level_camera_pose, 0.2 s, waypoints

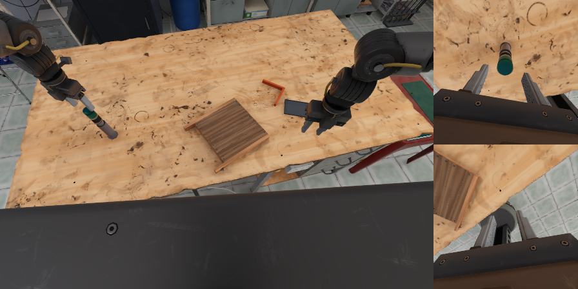R 327 553 325, -1 100 -2, 98 1 -20, 40. L -510 570 443, 0 100 -1, 96 0 -28, 65. Base. Camera 805, 0 90 44, 100 0 0
R582638331499600498598501480040 L373642361500600499596500472065 B500500500

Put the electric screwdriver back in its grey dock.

L372632361500600499596500472065
